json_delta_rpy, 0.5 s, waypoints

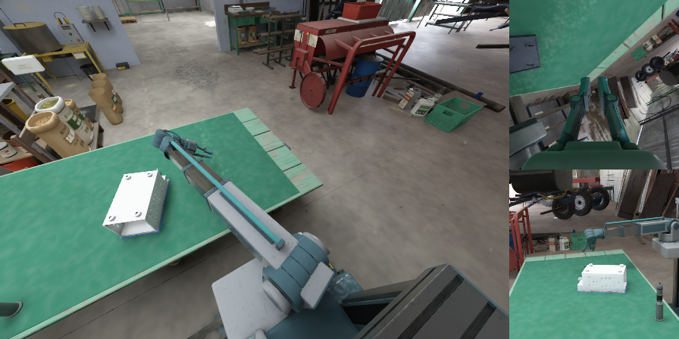R 701 42 177, -13 -75 -65, 69 -53 49, 11. Base. Head -28 50. Camera 23 133 806, 57 -31 -76, -47 -88 0

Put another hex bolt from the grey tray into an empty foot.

{"arm": {"position": {"x": -38.7, "y": 9.0, "z": -45.0}, "rotation": {"roll": 20.4, "pitch": -8.1, "yaw": -29.5}}, "base": {"forward": 0.0, "left": 0.1, "turn_left": 0.0}}
